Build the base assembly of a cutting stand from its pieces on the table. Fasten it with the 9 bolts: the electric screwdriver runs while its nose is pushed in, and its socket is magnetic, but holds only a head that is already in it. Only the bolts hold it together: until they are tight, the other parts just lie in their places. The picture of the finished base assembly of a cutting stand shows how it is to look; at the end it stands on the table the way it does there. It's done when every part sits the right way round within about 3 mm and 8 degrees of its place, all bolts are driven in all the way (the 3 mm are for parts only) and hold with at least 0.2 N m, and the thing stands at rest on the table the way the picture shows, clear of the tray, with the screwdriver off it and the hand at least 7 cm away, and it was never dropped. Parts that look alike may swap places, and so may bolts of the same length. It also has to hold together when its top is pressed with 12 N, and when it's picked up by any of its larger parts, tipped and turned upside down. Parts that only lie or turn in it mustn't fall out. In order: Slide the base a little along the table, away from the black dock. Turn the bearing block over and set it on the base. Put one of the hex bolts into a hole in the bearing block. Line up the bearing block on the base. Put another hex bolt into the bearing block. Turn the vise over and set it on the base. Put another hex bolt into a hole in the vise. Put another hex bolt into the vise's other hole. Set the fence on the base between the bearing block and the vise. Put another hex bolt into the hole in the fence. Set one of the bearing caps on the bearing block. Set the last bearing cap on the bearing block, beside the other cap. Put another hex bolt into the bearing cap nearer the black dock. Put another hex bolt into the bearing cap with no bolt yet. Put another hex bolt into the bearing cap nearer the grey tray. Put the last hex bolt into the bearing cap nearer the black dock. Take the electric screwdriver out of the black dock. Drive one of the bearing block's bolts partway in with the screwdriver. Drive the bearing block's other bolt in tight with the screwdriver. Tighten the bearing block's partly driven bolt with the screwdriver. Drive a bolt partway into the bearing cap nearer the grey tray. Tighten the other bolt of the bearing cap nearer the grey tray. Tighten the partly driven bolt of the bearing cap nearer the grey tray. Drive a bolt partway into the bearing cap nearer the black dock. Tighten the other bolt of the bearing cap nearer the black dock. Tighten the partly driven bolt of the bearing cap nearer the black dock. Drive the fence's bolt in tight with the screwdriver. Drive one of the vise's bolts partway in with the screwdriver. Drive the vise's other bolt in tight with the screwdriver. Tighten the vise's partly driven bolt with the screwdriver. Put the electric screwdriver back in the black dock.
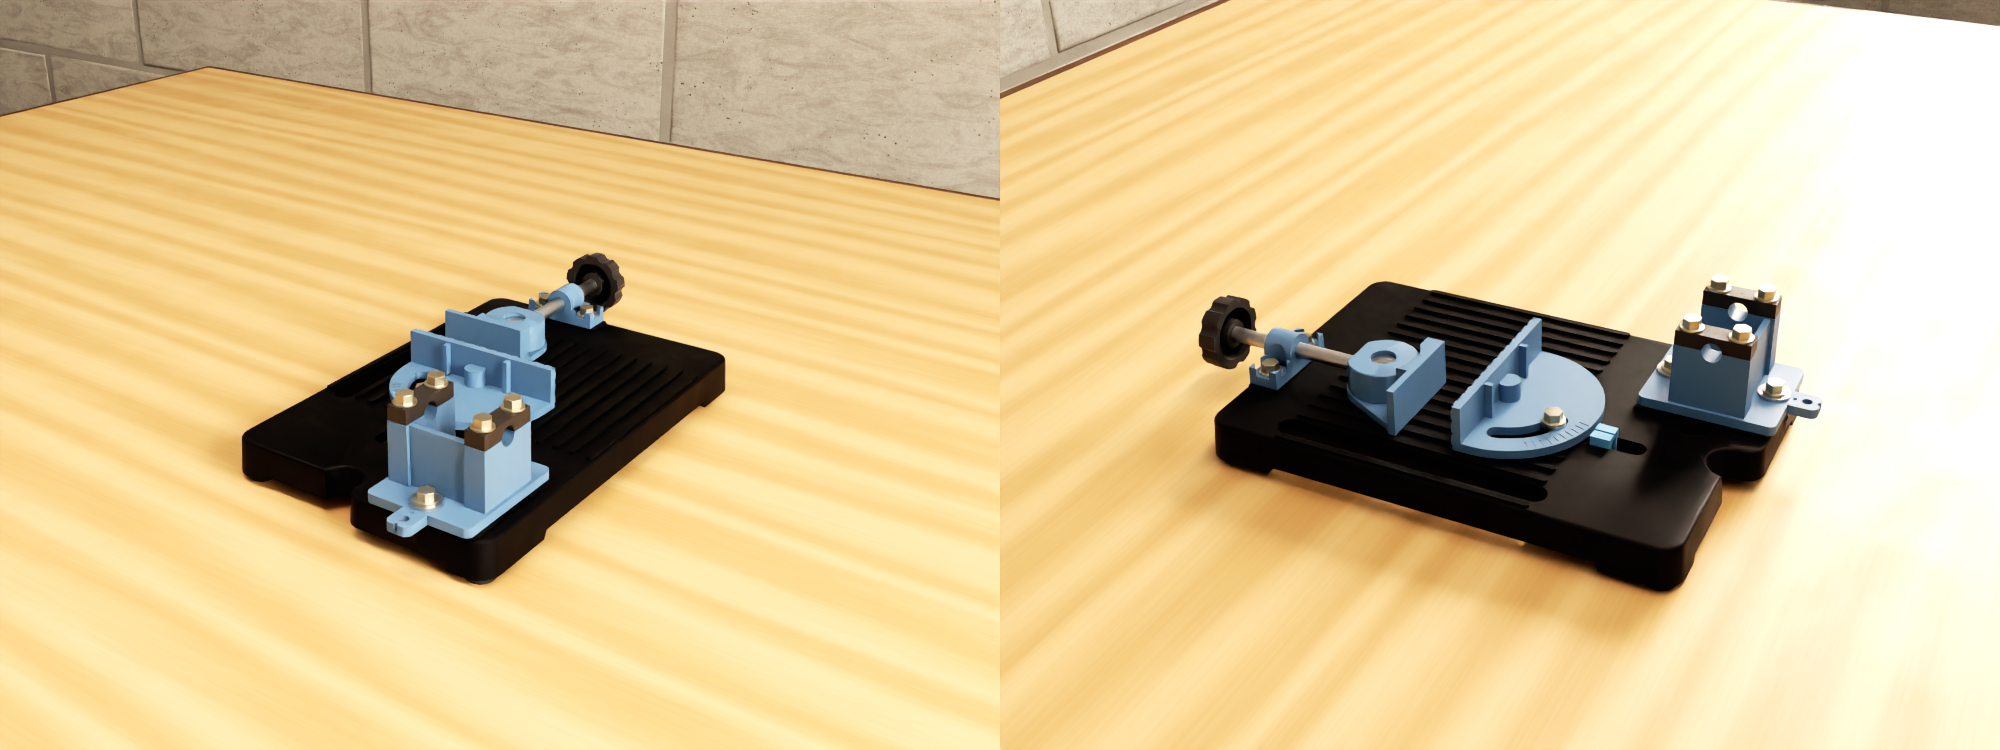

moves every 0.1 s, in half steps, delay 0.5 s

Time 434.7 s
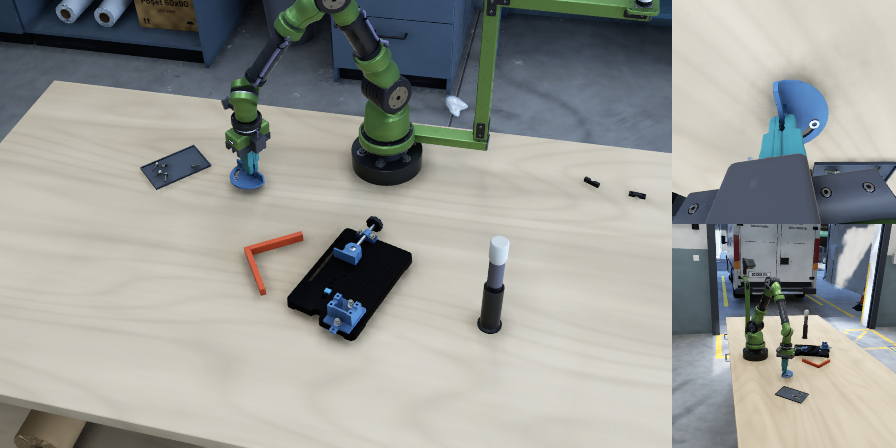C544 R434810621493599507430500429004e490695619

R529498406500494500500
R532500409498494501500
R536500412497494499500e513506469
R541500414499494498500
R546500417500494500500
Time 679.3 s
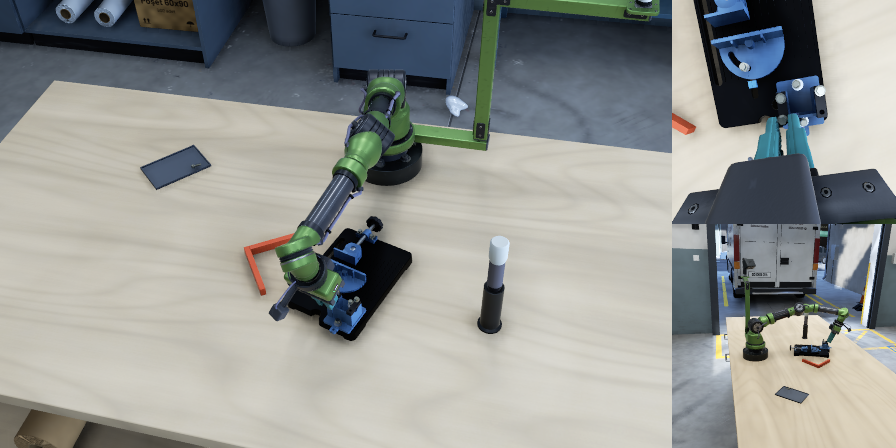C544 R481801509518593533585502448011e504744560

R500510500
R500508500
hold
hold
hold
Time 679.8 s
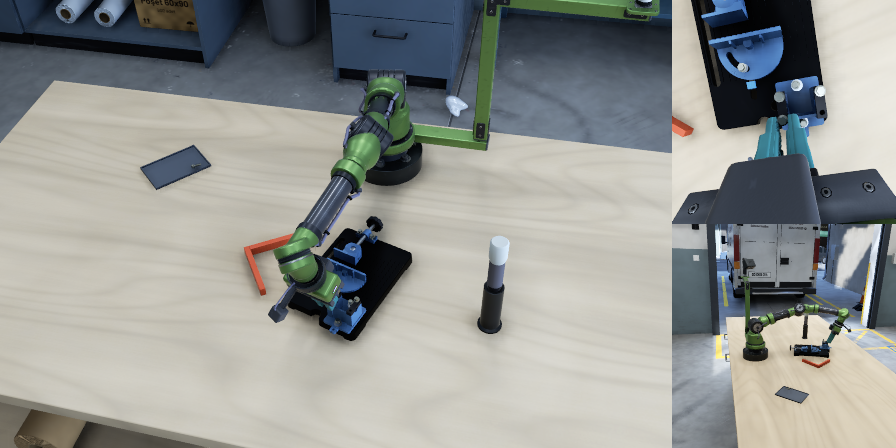C544 R481802509520592533585500448011e503744560

hold
hold
hold
hold
hold
R500500500500500500514
R500500500500500500504
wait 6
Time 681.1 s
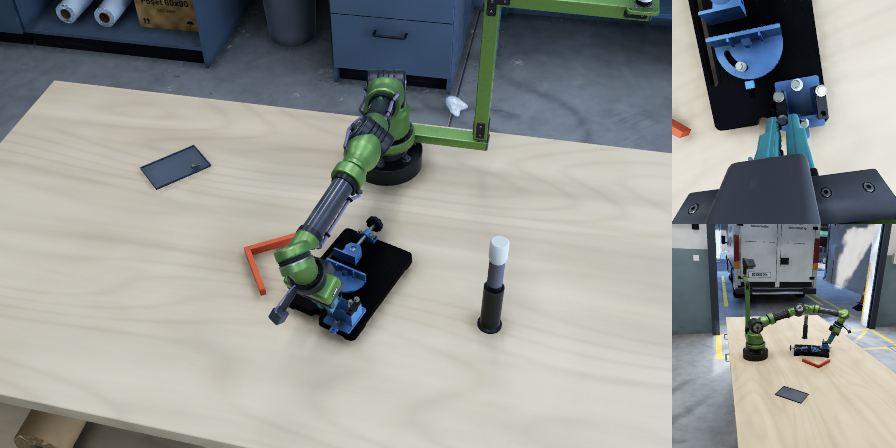C544 R481804509520592533585500448011e503745560

hold
hold
hold
hold
hold
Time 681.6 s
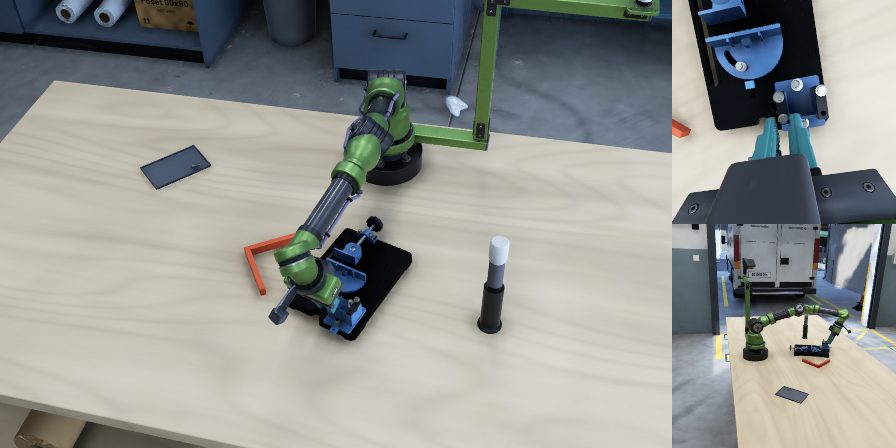C544 R481804509520592533585500448015e503745560

hold
hold
hold
hold
hold
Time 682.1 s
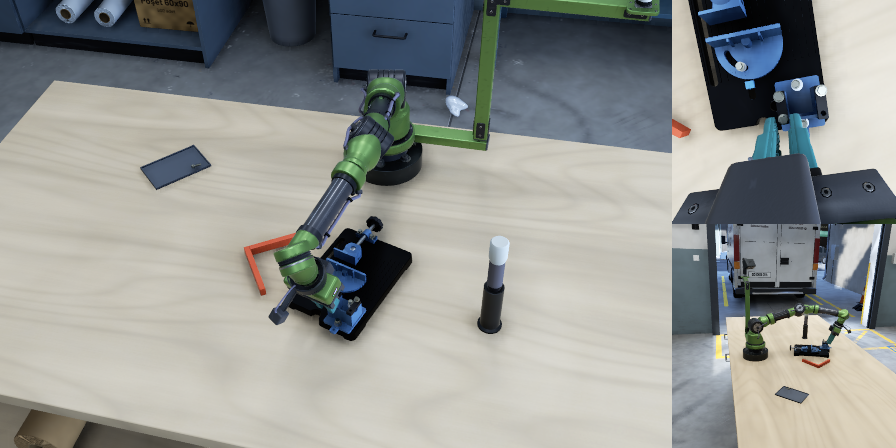C544 R481804509520592533585500448015e503745560

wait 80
R499492498
R499480498500500500508
R494468496
R489462494498496501500
R479474513495486498500
R468492539491476493500
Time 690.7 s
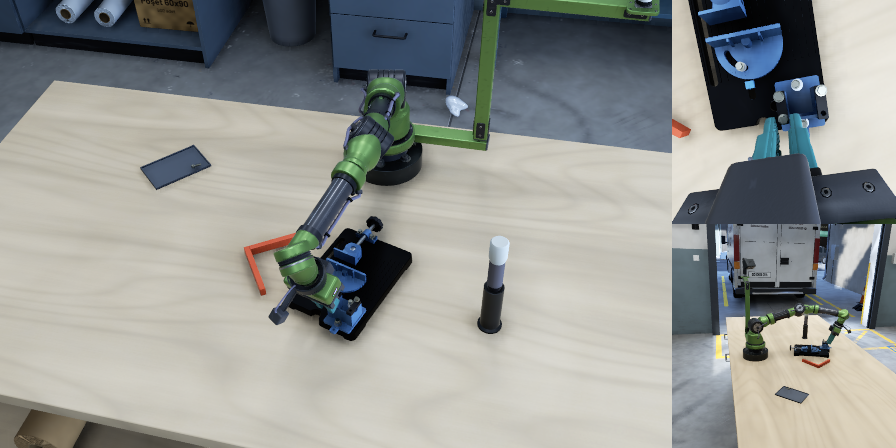C544 R481803509520592533585500448015e503745560

R459504558489466489500
R451508571487458490500
R448510579485454491500
R447510582485454491500
R447512582485454491500
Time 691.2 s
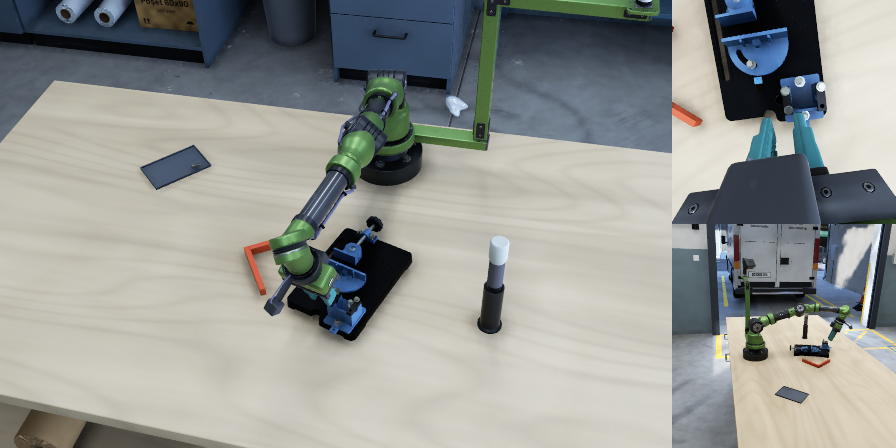C544 R477796510519593532589498454023e503738562

R445512583486452493500
R445510583488452492500
R445510583488452492500
R446512580489452494500
R446512580489452494500
